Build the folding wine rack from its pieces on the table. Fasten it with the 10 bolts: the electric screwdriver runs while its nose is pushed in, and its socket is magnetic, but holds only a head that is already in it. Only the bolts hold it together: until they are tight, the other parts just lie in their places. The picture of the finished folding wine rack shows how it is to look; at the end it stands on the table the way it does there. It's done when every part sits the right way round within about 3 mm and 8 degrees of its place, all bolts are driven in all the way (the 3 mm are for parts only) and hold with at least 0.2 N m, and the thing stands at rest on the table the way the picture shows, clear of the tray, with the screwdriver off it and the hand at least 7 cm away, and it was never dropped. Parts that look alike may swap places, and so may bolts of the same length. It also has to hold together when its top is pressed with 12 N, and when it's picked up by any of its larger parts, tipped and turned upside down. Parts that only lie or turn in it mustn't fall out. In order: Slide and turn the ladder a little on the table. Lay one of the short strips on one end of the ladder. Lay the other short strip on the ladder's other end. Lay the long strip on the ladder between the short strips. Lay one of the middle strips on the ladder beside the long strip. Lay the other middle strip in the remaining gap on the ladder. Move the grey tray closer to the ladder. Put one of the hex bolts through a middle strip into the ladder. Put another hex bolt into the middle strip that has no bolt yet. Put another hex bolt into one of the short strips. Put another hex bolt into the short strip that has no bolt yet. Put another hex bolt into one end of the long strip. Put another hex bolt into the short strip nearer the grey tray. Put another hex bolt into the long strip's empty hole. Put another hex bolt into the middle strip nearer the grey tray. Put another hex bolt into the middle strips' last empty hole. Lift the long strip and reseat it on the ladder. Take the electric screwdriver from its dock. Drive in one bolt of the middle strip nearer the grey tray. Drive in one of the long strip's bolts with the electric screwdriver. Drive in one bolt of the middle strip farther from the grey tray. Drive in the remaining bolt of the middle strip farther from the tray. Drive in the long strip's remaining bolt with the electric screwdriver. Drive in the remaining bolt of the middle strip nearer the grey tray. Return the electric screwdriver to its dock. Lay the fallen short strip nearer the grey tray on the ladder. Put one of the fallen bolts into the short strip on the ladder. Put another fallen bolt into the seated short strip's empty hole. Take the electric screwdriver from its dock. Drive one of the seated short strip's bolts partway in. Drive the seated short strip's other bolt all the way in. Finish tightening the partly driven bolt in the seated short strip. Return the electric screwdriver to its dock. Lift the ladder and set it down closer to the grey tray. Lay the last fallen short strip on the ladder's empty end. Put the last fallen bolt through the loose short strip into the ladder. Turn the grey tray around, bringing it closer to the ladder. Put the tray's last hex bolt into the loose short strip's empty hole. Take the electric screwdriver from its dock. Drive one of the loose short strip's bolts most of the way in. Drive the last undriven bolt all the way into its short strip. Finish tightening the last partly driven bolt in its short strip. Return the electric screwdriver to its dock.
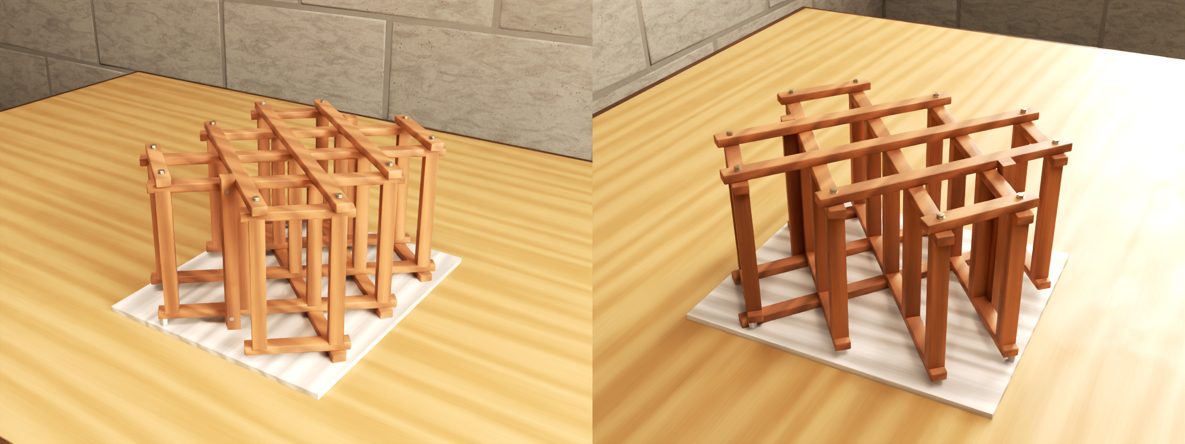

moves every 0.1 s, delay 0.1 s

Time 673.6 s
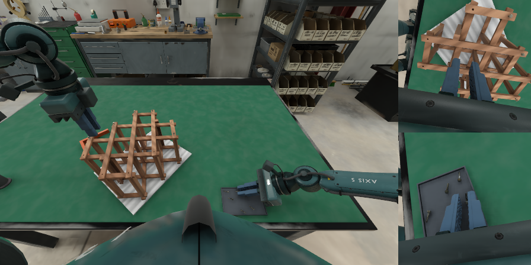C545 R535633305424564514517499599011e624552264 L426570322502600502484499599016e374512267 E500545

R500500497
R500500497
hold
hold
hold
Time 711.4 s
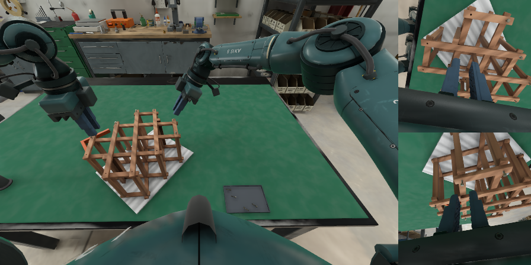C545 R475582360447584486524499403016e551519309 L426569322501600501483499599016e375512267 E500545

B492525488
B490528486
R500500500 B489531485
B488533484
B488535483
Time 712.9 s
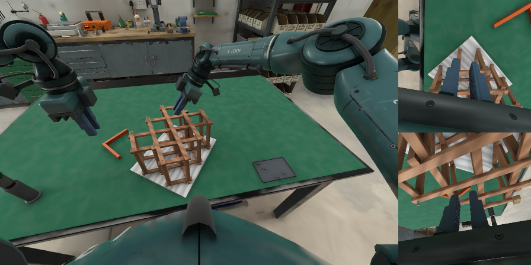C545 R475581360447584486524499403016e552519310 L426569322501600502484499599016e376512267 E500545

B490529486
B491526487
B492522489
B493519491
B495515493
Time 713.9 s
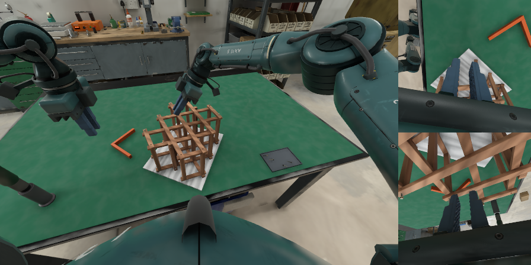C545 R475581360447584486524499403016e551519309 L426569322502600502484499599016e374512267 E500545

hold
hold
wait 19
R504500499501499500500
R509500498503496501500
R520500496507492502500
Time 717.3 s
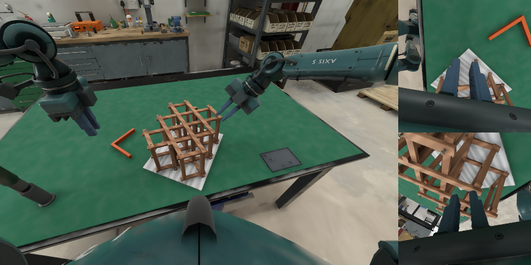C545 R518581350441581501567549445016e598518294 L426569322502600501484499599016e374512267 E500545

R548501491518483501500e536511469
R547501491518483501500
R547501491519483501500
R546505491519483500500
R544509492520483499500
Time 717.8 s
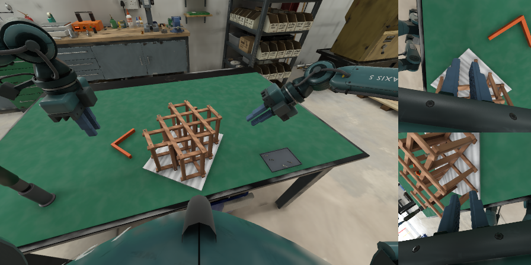C545 R544582345438578510577563488016e617525277 L426570322502600502484499599016e374512267 E500545

R542517492520483499500
R540523493519484499500
R539527493520484498500
R539529493520484498500
R538529493520484498500
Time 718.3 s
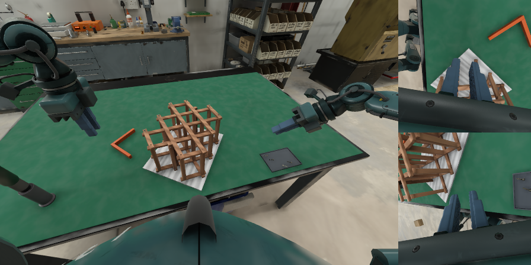C545 R566592340436574519575557534016e627535262 L426570322502600501484499599016e374512267 E500545

R538529494521484497500
R539529493521484496500
R539530493521485496500
R538530492521485496500
R537530493521485495500
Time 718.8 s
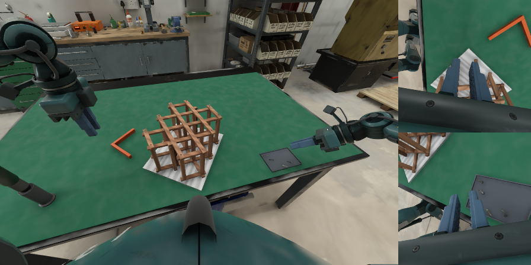C545 R585606336433570526564536568016e629541254 L426570322502600502484499599016e374512267 E500545

R535529493522485495500
R529528495521486495500e498508504
R519526497515490496500
R509522501
R502516501
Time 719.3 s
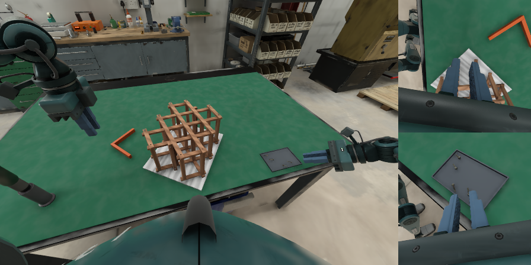C545 R604622333431564534545501589016e629546255 L426569322502600502483499599016e374512267 E500545

R499510502
R498504501
hold
hold
hold
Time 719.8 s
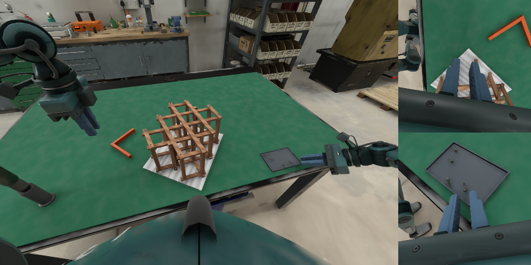C545 R604628333431564534543498590016e628548257 L426569322502600502484499599016e374512267 E500545

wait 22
R500501501500500500496
R497501502
R494501503
R489503505
R485505507500501500500
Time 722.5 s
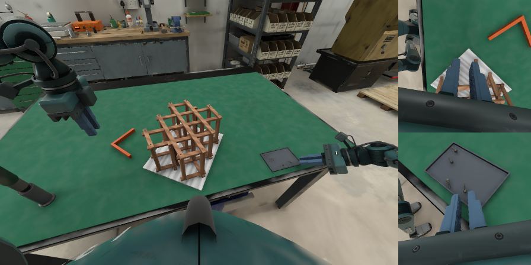C545 R603628334431564534544498590012e627548258 L426569322502600502484499599016e374512267 E500545

R486507506
R490508505
R495506503
R498504501
R499502500
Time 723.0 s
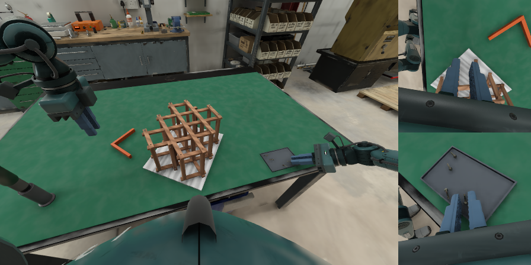C545 R597631337431564535544499590012e626550261 L426569322502600502484499599016e374512267 E500545

hold
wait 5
R500501500
R500502500
R500502500
R500501500
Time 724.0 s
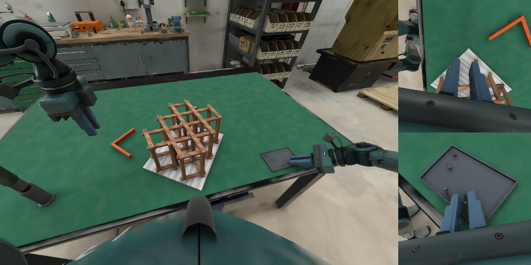C545 R597632337432564535544498590012e626551261 L426569322502600502484499599016e374512267 E500545

R500501500
hold
hold
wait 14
R500500500500500500488
hold
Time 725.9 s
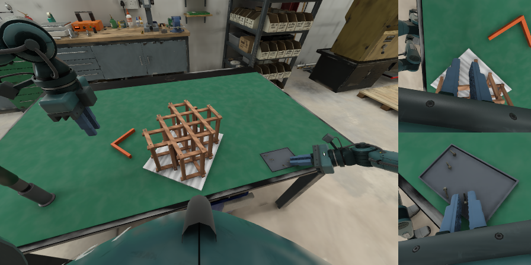C545 R597633337432564535544498590012e626551261 L426569322502600502484499599016e374512267 E500545

hold
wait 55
R500499500
R500496500
R498491500
R494485499
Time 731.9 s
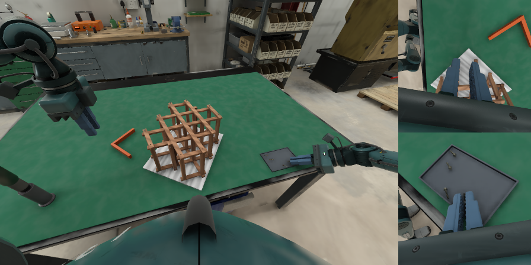C545 R597632337432564535544498590006e626551261 L426569322502600502484499599016e374512267 E500545

R486481497501499496500
R476480496504497488500
R467480495506495482500
R462480494507495481500
R461481494506495482500e501483498
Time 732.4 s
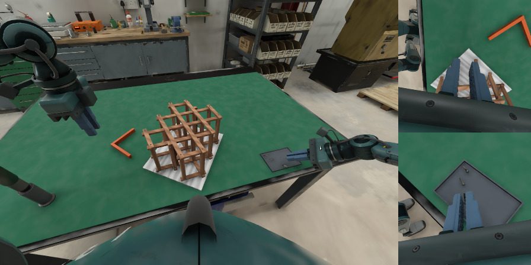C545 R587623335441572536540488591006e629543254 L426569322502600502484499599016e374512267 E500545

R460481494505494482500 Le500500500
R459481494505493481500e496485516
R459482494504493480500 Le500504499
R458479495504493480500e487481533
R459482494503493479500
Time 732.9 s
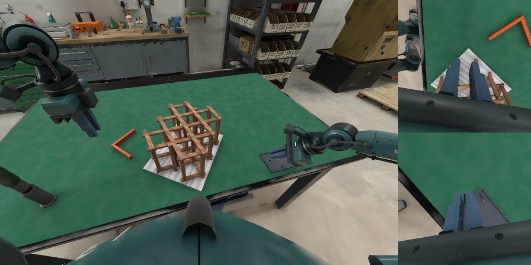C545 R566614332463585538521468592006e628537259 L426570322501600502484499599016e374513267 E500545

R459478495502493480500
R459480493501493480500e466477550
R459480493500492480500
R460480493499492480500
R459479493498492480500
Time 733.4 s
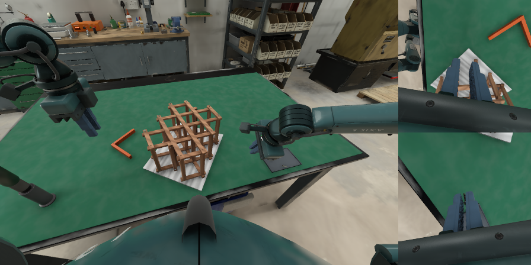C545 R545603329492593537494462592006e613525283 L426570322501600502484499599016e374512267 E500545

R459479493497492480500e435472538
R458479493497492481500
R458479493496492481500
R457478493495491481500
R457479493494491480500
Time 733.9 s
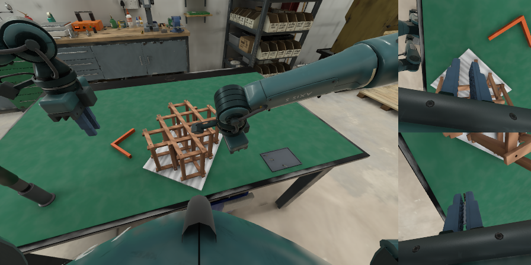C545 R523590326521592533469474592006e579512302 L426569322501600501484499599016e374512267 E500545

R458480492493492481500
R464484493493493483500
R473491495495495488500
R484501497498497494500
R492509498499499498500
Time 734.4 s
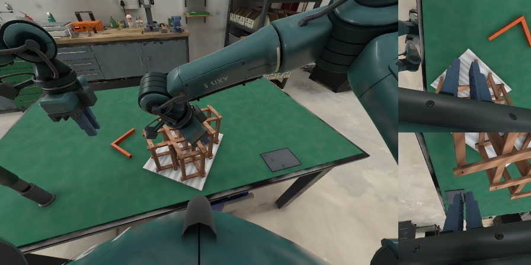C545 R505581323544586527453496588006e547509305 L426569322501600502483499599016e374512267 E500545

R498512500
R500511501
R501508501
R500505500
hold
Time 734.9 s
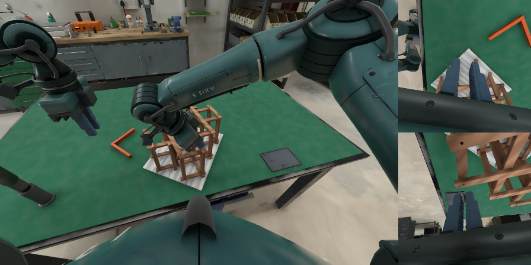C545 R501585323547584526452499588006e544512306 L426569322502600502484499599016e374512267 E500545

hold
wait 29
R500501500
R499504500
R499506501
R499506501499500501500
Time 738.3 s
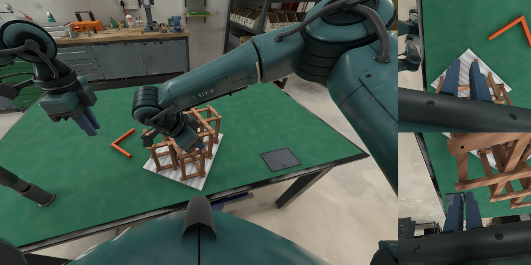C545 R501587323546584527452499587006e543512306 L426569322502600502484499599016e374512267 E500545

R499505500
R500503499
R500502500
R500502500
R500503500
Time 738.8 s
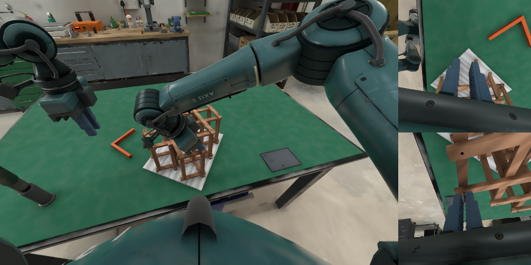C545 R501589323546585526452499588006e543514306 L426569322502600502484499599016e374512267 E500545

R500503499
R500503500
R500502500
R500502500
R500502500
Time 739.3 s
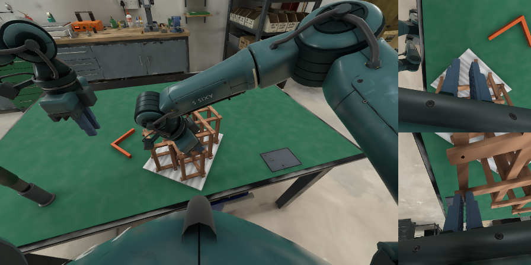C545 R501590323546585526452499588006e543514306 L426569322502600502484499599016e374512267 E500545

R500502500500500499500
hold
R500502500
R500502501
R500502500
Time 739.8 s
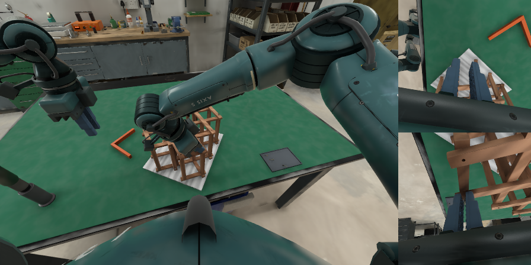C545 R501591323547585526452500588006e542515307 L426569322502600502484499599016e374512267 E500545

R500502500
hold
R500500500
hold
hold
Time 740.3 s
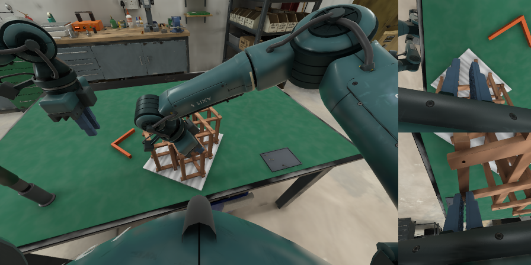C545 R501591323547585526452500587006e542515307 L426569322502600502484499599016e374512267 E500545

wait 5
R500500500500500500514
R500500501500500500510
hold
hold
hold
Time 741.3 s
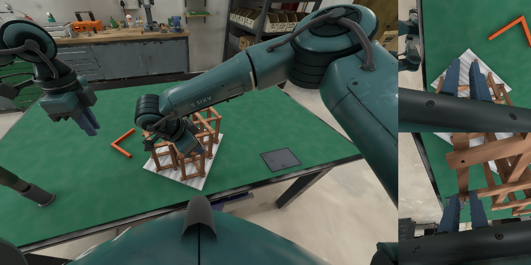C545 R501591323546585526452500588016e542515307 L426569322502600502484499599016e374512267 E500545

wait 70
R500499499
R499497499
R498494499
R500492498
R506493499500501502500
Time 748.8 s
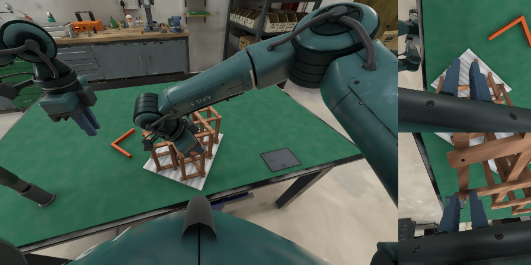C545 R500590323546585526452500587016e542515306 L426569322502600502484499599016e374512267 E500545

R518499502501502509500
R529507506502504517500
R538512508502505521500
R542516508500505521500
R543516509500505520500
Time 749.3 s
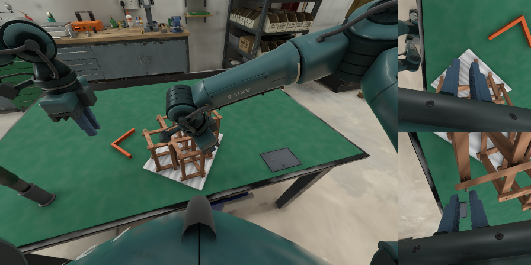C545 R511591324529592526457488590016e563513306 L426569322502600502484499599016e374512267 E500545

R543515509499506519500
R543515510499506520500
R543515510498506520500
R543515509497505519500e559521459
R544514509497505519500
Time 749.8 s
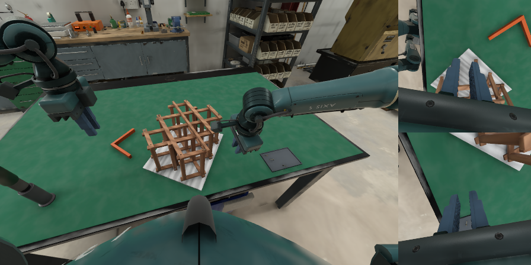C545 R532599328500597524472477593016e602523293 L426569322502600502484499599016e374512267 E500545

R544514509496506520500
R544514509496506519500
R544513510495505519500
R544512509494505519500
R544514509494505519500
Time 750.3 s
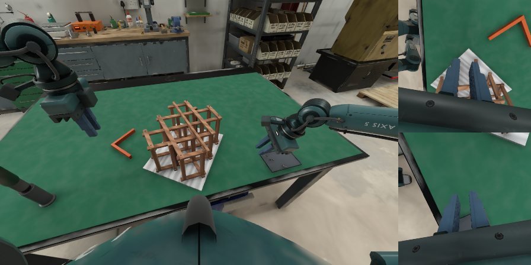C545 R557608333464591519492477597016e623535270 L426570322502600502484499599016e374513267 E500545

R542515508494504519500
R542518509493504519500
R540520509492503519500
R534522508491503519500
R529522507491503518500
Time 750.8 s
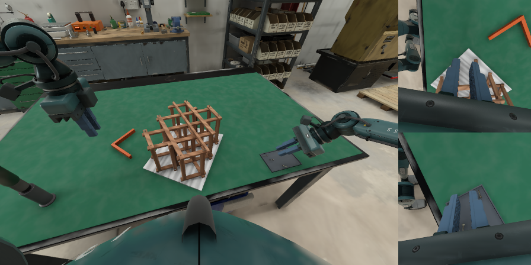C545 R578616337438578513506487599016e625544265 L426570322502600502484499599016e374512267 E500545

R517521506495502511500
R507520504
R501515502
R499509500
R499504500
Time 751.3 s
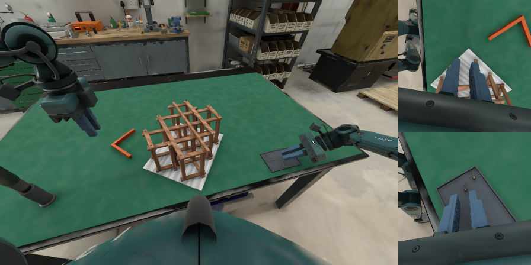C545 R587628339424564508510499599016e620554272 L426570322502600502484499599016e374512267 E500545

hold
hold
hold
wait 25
R500500500500500500503
R498500500
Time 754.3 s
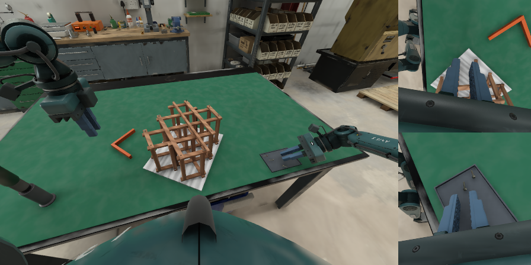C545 R587629340424564509510499599016e619554273 L426570322502600502484499599016e374512267 E500545

R495501500500500500495
R490503501500499501500e498499504
R485505502
R484506502
R487508501
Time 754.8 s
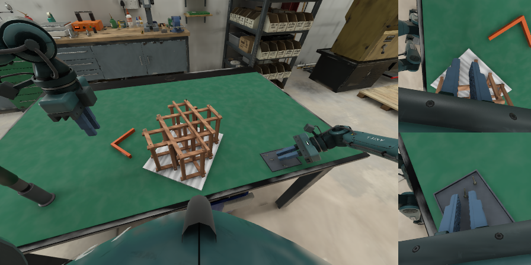C545 R582629340423564508509499600014e619554274 L426569322502600501483499599016e374512267 E500545

R492508500
R497505500
R499503500
hold
hold
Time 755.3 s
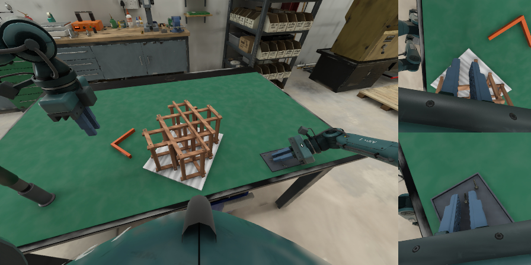C545 R579632340423564508509499600014e618555275 L426569322502600502484499599016e374512267 E500545

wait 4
R500501500
R500502500
R499503500
R500502500
R500502500
R500502500
